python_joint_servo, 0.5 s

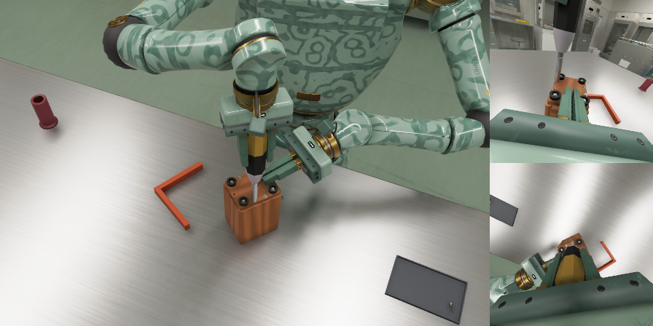R joints 101 24 -69 94 135 -134 96, 528 -87 286, 13 5 -99, 38 -92 1, 33. L joints 56 31 -78 120 6 -38 -115, 472 -70 157, 57 -80 -21, -82 -58 -1, 3. Torso joints 260. Base. Camera 1066 -32 933, -62 -9 -78, -14 99 0
right.servo_j([1.758, 0.411, -1.203, 1.633, 2.362, -2.345, 1.671])
right.gripper.move(0.033)
left.servo_j([0.972, 0.539, -1.354, 2.087, 0.105, -0.670, -2.005])
left.gripper.move(0.003)
torso.move(0.260)
base.move(0.000, 0.000, 0.000)

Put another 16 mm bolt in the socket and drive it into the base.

right.servo_j([1.750, 0.410, -1.200, 1.626, 2.358, -2.345, 1.662])
right.gripper.move(0.000)
left.servo_j([0.986, 0.538, -1.379, 2.071, 0.143, -0.686, -2.010])
left.gripper.move(0.007)
torso.move(0.259)
